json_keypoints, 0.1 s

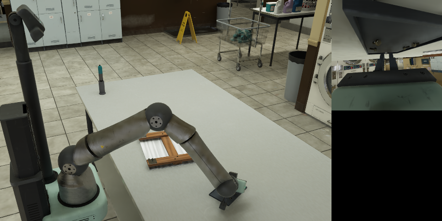R 670 -172 21, 62 58 -53, -68 73 0, 13. Base. Camera -37 -1059 919, 35 82 -45, 92 -39 0
{"arm": {"points": [596.3, -241.8, 84.7, 681.6, -184.2, 20.8, 659.2, -160.4, 20.8]}, "base": [0.0, 0.0, 0.000]}

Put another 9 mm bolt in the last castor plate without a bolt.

{"arm": {"points": [595.9, -241.7, 83.9, 681.2, -184.2, 20.0, 658.8, -160.3, 20.0]}}
